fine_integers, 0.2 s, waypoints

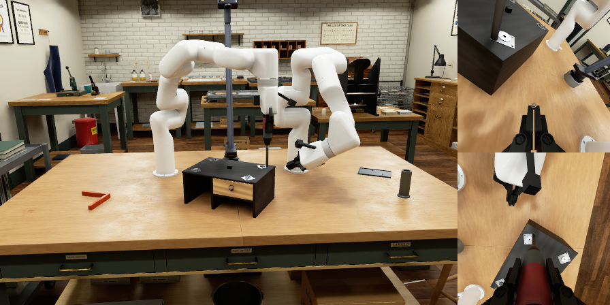R 426 123 309, 0 2 -100, 100 4 0, 36. L 354 240 125, -36 -79 -50, -86 7 51, 2. Camera 1756 -84 585, -96 4 -27, 5 100 -1
42585,12318,30884,-21737,-22520,-245,3564,35440,23982,12544,16299,-13342,3076,185

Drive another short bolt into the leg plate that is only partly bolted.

42580,12286,30011,-21740,-22516,-205,0,33234,19591,13225,14561,-13974,4396,0
